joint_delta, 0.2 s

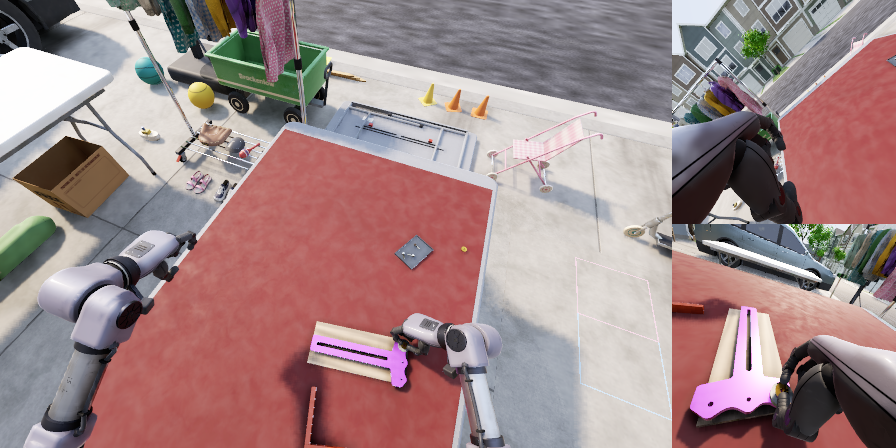R joints -9 9 104 46 -79 -41, 353 -191 788, -22 21 -95, 68 73 0, 3, tips 15 34 108, 22 59 109, 5 44 67, -12 41 60, -27 39 54. L joints 0 38 122 38 -63 -1, 509 361 1027, 26 0 -97, -91 34 -24, 26, tips 15 -18 108, 23 -75 110, 5 -43 74, -11 -40 66, -27 -37 60. Torso joints 528. Base. Head 0 58. Camera 229 0 1627, 53 0 -85, 0 -100 0

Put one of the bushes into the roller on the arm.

R503499493497504495497t501502499i500499499m500500500r500500500l500500500 L500500500500500500501t500500500i500500500r500500500l500500500 E501500
